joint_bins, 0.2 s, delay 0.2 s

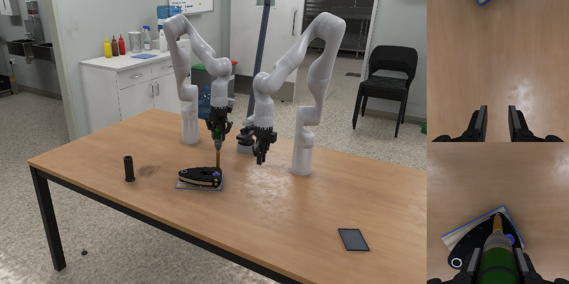R joints 24 29 -45 96 23 64 104, 319 19 210, 1 -1 -100, 0 100 -1, 35. L joints -31 19 -54 116 19 54 57, 380 260 191, 0 0 -100, -100 0 0, 24. Camera 1561 783 844, -77 -49 -42, -54 84 0

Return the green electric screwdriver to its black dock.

128 128 128 128 128 128 128 0 128 128 128 128 128 128 128 71
